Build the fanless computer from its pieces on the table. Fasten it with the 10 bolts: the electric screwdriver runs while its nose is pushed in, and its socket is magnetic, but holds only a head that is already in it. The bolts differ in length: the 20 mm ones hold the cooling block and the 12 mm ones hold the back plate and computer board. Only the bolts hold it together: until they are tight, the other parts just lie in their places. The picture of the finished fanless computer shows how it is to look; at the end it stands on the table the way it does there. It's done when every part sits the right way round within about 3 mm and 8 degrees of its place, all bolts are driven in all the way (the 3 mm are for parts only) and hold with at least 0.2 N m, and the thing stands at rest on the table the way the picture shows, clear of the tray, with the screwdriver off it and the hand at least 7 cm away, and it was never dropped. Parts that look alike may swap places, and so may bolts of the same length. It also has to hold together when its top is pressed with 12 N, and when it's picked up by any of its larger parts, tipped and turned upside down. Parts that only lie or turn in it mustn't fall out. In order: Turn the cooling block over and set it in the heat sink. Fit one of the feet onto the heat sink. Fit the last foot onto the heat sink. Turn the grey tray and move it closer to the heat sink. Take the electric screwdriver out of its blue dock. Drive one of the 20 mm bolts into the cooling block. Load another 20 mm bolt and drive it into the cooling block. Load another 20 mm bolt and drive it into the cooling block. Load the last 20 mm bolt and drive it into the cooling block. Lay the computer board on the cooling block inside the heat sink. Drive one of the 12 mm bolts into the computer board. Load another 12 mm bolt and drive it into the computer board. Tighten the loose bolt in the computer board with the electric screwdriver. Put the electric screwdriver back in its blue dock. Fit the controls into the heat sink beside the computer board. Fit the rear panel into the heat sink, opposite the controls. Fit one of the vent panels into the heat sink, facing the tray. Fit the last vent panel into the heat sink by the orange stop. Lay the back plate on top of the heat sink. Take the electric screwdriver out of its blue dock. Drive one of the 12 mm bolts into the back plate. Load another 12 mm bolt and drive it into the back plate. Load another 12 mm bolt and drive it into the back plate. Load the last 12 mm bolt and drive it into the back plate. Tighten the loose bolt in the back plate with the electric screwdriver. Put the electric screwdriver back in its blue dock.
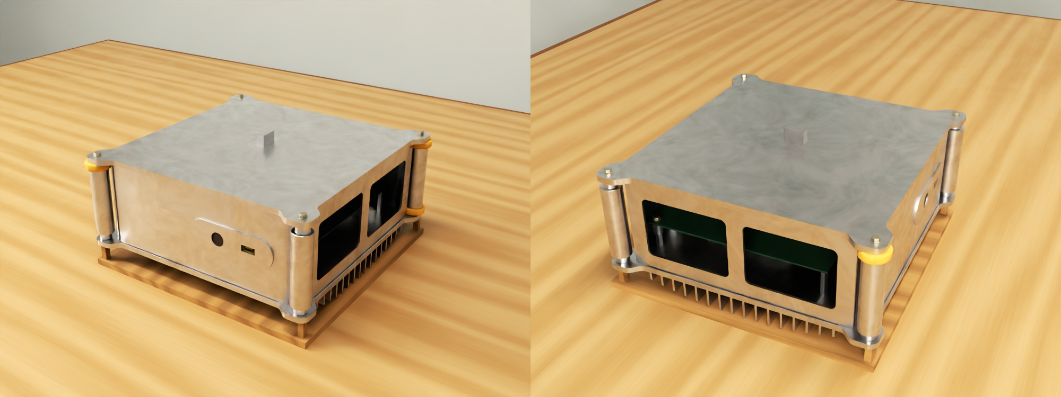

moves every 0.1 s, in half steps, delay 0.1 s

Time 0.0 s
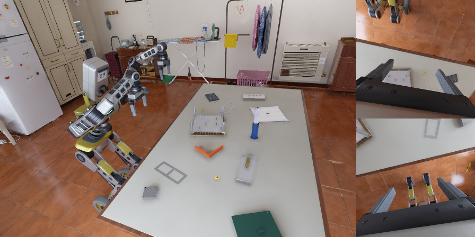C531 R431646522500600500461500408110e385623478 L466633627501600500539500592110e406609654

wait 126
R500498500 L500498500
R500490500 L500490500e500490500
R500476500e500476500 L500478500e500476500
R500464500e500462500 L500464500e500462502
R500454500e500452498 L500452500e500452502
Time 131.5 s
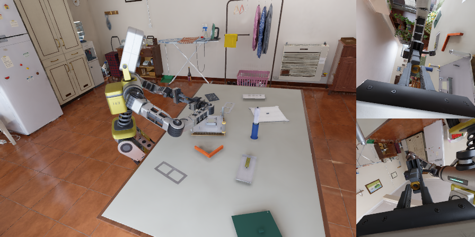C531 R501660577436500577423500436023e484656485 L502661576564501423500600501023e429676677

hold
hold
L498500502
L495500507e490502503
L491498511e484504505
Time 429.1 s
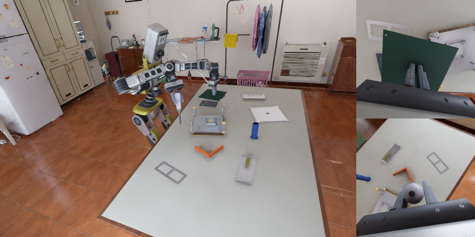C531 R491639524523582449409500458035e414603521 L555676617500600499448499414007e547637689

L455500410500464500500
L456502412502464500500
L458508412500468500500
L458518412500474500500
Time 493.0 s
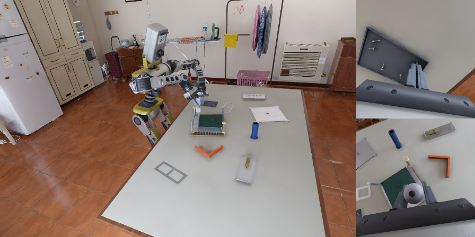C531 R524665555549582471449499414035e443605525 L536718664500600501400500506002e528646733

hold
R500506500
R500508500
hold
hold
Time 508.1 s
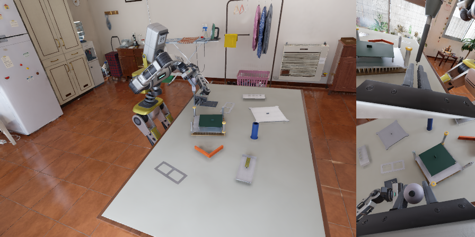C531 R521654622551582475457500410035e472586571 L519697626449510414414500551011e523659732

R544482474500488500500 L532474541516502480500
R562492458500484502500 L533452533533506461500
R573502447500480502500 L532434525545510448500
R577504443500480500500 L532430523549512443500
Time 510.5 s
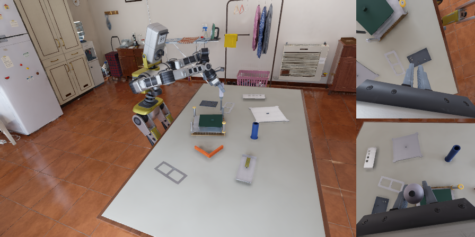C531 R569655589557582499499500400035e476608552 L542654646499600500451499587011e541624714

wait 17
R500500500
R500504502
R500508502
R500510502
R498508502
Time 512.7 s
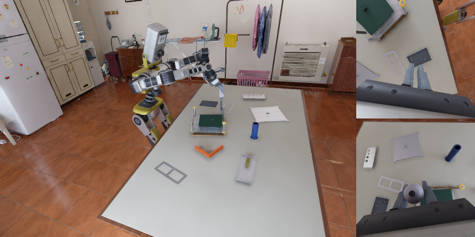C531 R569656589557582499499500400035e476608552 L542654646499600500451499587011e541624714

R498508502
R500508500
R500508500
R500508500
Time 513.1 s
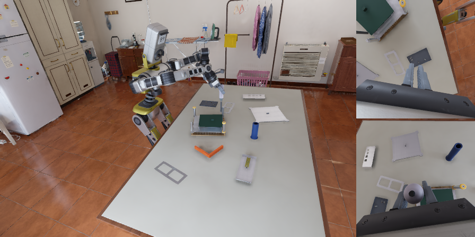C531 R569659590557582499499500400035e477609552 L542654646499600500451499587011e541624714

R498508502
R498508500
R498508500
R498508498
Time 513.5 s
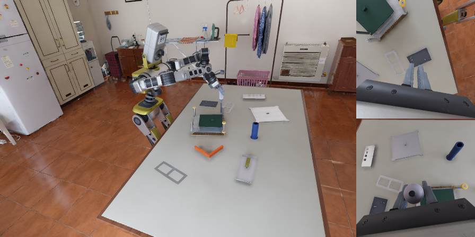C531 R569660590557582499499500400035e477610552 L542654646499600500451499587011e541624714

R500506500
hold
R500500500
R500500500
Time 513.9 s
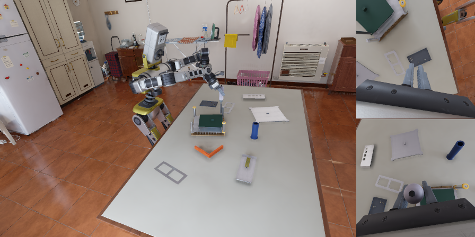C531 R569662590557582499499500400035e477611551 L542654646499600500451499587011e541624714

hold
R498500500
R498500500
R498502500
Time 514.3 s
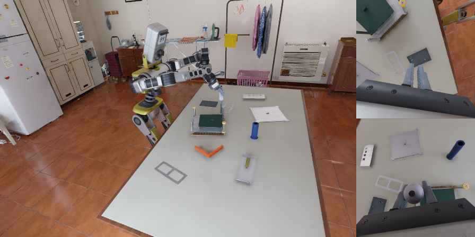C531 R569663590557582499499500400035e477611551 L542654647499600500451499587011e541624714

hold
R500502500
R500502500
R498504500
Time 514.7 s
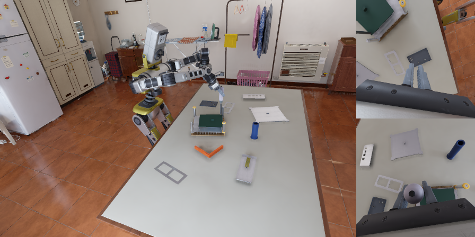C531 R569663590557582499499500400035e477611551 L542654647499600500451499587011e541624714

R498506500
R498506500
hold
hold
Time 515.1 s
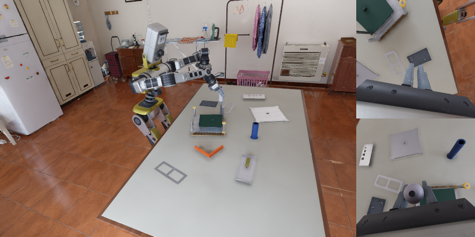C531 R569664590557582499499500400035e477611551 L542654646499600500451499587011e541624714

R500504500
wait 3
R500506502
hold
R500506500
hold
hold
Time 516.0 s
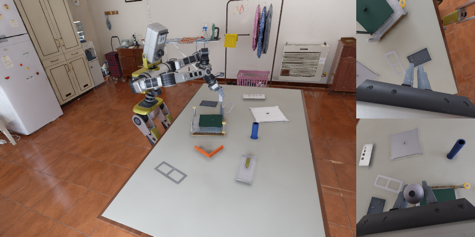C531 R569664590557582499499499400035e477611551 L542654647500600500451499587011e541624714

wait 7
R500506502
hold
hold
R500506502
hold
R500508502
hold
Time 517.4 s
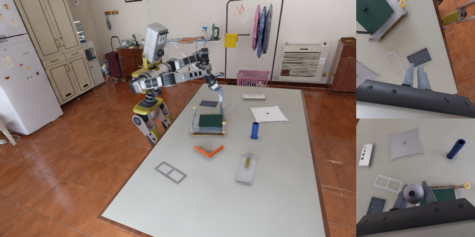C531 R569665590557582499499499400035e477611551 L542654647500600500451499587011e541624714

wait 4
R500508500
hold
hold
R500510502
hold
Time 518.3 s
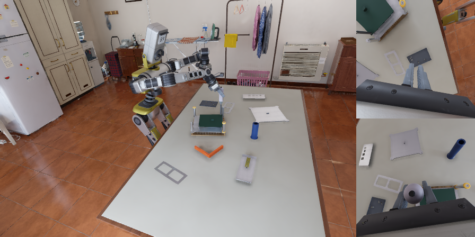C531 R569665590557582499499499400035e477612551 L542654647500600500451499587011e541624714

hold
hold
hold
hold
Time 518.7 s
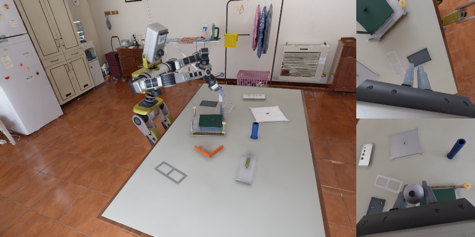C531 R569665590557582499499499400035e477612551 L542654647500600500451499587011e541624714

hold
R500510500
hold
hold
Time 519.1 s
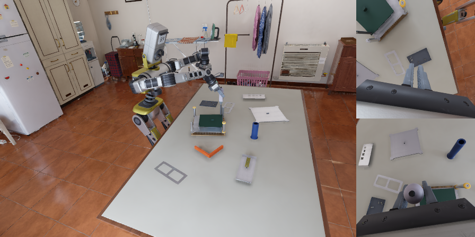C531 R569665590557582499499499400035e477612551 L542654647500600500451499587011e541624714

hold
hold
hold
hold
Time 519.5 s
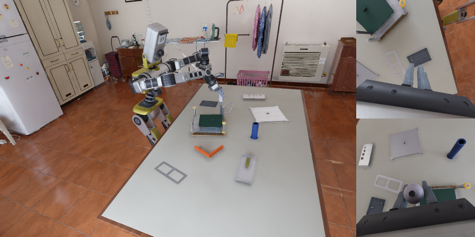C531 R569665590557582499499499400035e477612551 L542654647500600500451499587011e541624714

hold
R500510500
hold
hold
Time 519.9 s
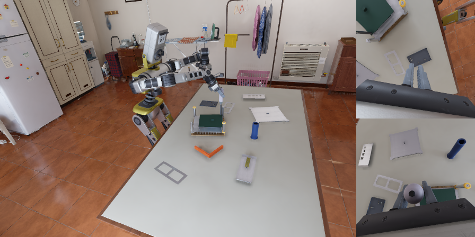C531 R569665590557582499499499400035e477612551 L542654647500600500451499587011e541624714

hold
hold
hold
hold
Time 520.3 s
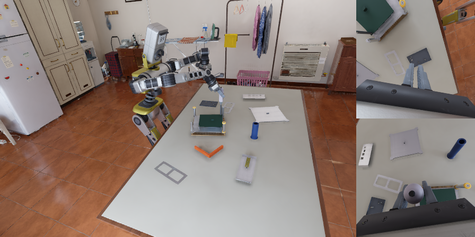C531 R569665590557582499499500400035e477612551 L542654647500600500451499587011e541624714

hold
hold
hold
hold
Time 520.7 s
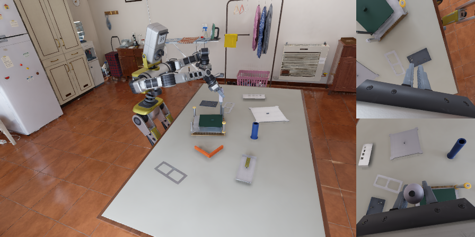C531 R569665590557582499499500400035e477612551 L542654647500600500451499587011e541624714

hold
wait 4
R500510500
hold
hold
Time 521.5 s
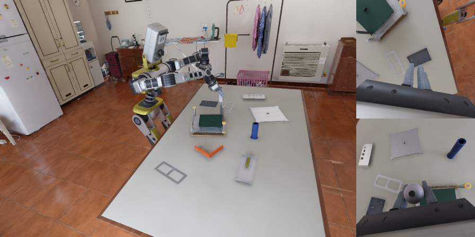C531 R569666590557582499499500400035e477612551 L542654647500600500451499587011e541624714

hold
hold
hold
R500510500
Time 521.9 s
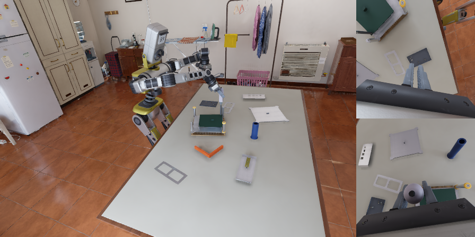C531 R569666590557582499499500400035e477612551 L542654647500600500451499587011e541624714

hold
hold
R500510502
hold
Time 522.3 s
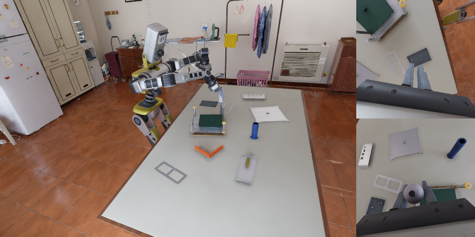C531 R569666590557582499499500400035e477612551 L542654647500600500451499587011e541624714

hold
hold
hold
R500510500
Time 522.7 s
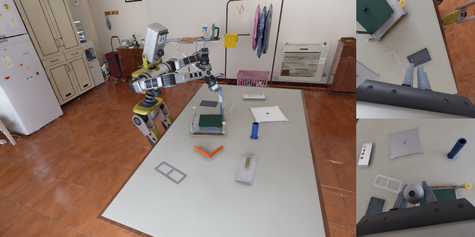C531 R569666590557582499500499400035e477612551 L542654647500600500451499587011e541624714

hold
R500510500
hold
R500512500
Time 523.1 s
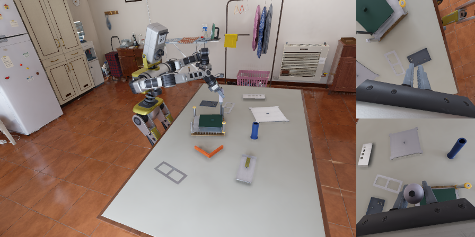C531 R569666590557582499499499400035e477612551 L542654647500600500451499587011e541624714

hold
hold
hold
hold
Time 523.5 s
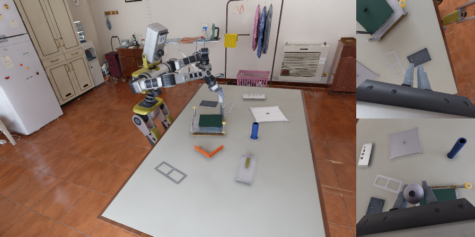C531 R569666590557582499499500400035e477612551 L542654647500600500451499587011e541624714

hold
hold
hold
hold
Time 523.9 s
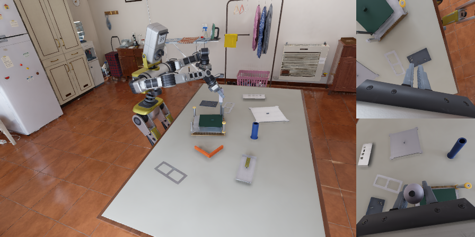C531 R569666590557582499499500400035e477612551 L542654647500600500451499587011e541624714

hold
hold
hold
hold
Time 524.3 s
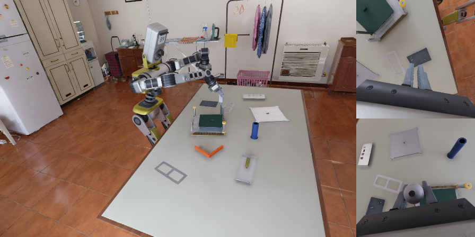C531 R569666590557582499499500400035e477612551 L542654647500600500451499587011e541624714

hold
hold
R500502500
R500490500
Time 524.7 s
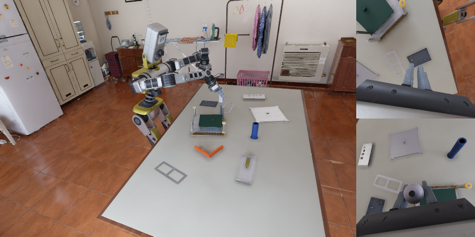C531 R569666590557582499499500400035e477612551 L542654647500600500451499587011e541624714

R498470498
R496442496
R474440482
R444470461
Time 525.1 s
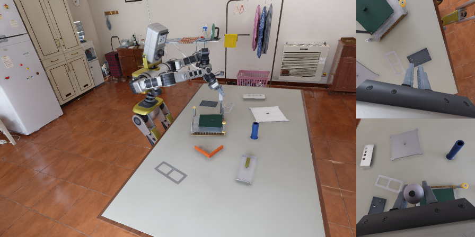C531 R568660589557582499499500400035e476610551 L542654646499600500451499587011e541624714

R426494443
R418502439
R418506441e426492437
R420508441
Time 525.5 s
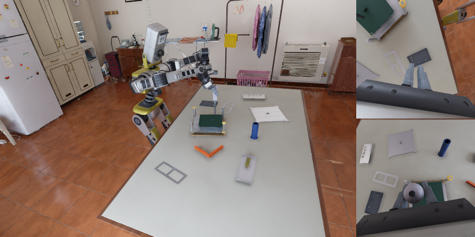C531 R554656579557582499499500400035e464606538 L542654646499600500451499587011e541624714

R422508439
R422508441
R427506445
R431506448
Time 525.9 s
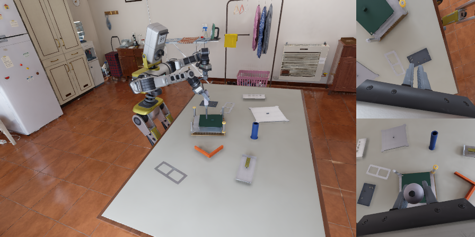C531 R537658566557582499499500400035e447607526 L542654646499600500451499587011e541624714

R446504459
R463502471e455504486
R480500484
R491500495
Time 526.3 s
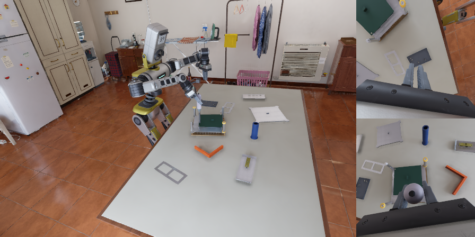C531 R526659557557582499499500400035e433610520 L542654646499600500451499587011e541624714

hold
hold
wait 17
R500504500
R500508500
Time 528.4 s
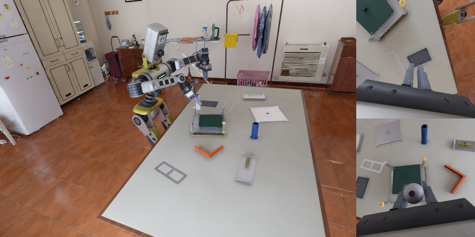C531 R525659557557582499499500400035e432610520 L542654646499600500451499587011e541624714

R498510500
R498510500
R498510500
R500510502
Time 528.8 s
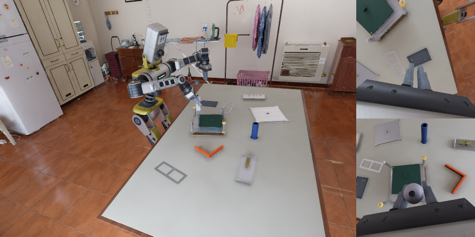C531 R525661556557582499499500400035e432611519 L542654646499600500451499587011e541624714

R500508502
R500506502
R498504500
R498502500
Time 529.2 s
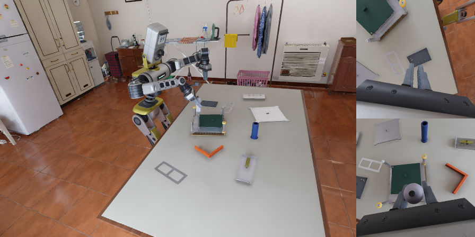C531 R525664557557582499499500400035e432611519 L542654646499600500451499587011e541624714

R498502500
R500502502
hold
R500500500
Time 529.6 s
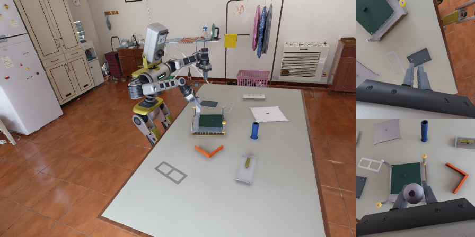C531 R524664557557582499499500400035e432612519 L542654646499600500451499587011e541624714

R498502498
hold
R500504500
hold
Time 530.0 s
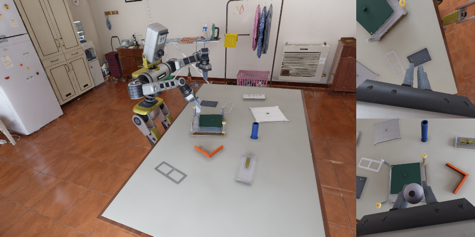C531 R524665557557582499499500400035e432612519 L542654646499600500451499587011e541624714

R500508502
hold
R500508500
R500508500
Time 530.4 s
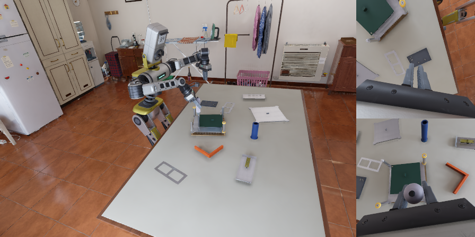C531 R524665557557582499499499400035e432612519 L542654647500600500451499587011e541624714

R500510500
R498510500
hold
hold
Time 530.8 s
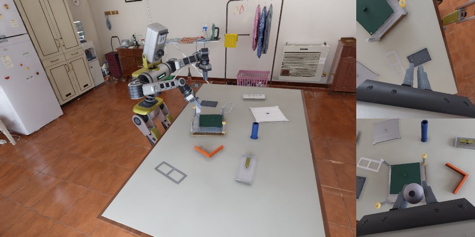C531 R524666557557582499499499400035e432612519 L542654647500600500451499587011e541624714

R498506500
hold
R498508500
hold
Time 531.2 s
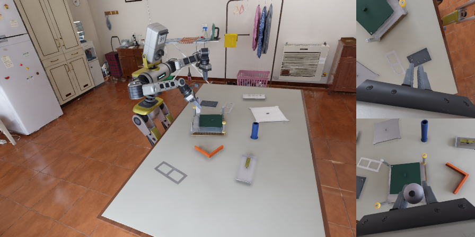C531 R524666557558582499499499400035e432612519 L542654647499600500451499587011e541624714

hold
hold
R498508500
hold
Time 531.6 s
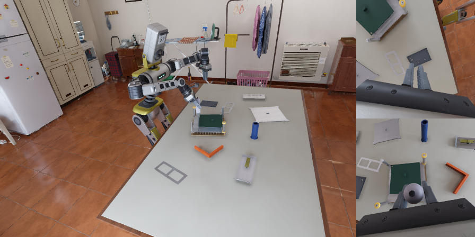C531 R524666557558582499499499400035e432613519 L542654647500600500451499587011e541624714

hold
hold
hold
hold
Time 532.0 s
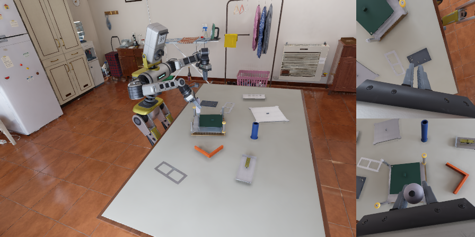C531 R524666557558582499499499400035e432613519 L542654647500600500451499587011e541624714

R500508502
R500510502
hold
hold
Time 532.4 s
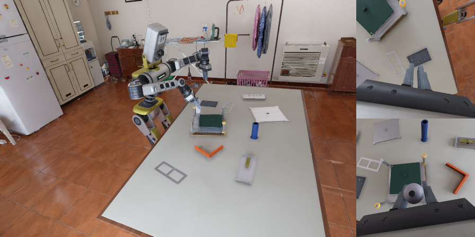C531 R524666557557582499499499400035e432613519 L542654647500600500451499587011e541624714

hold
R498508500
hold
hold
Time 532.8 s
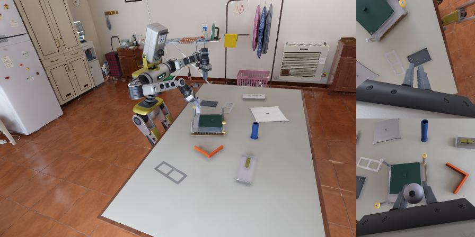C531 R524666557557582499499499400035e432613519 L542654647500600500451499587011e541624714

R498510500
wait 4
R500510500
hold
hold
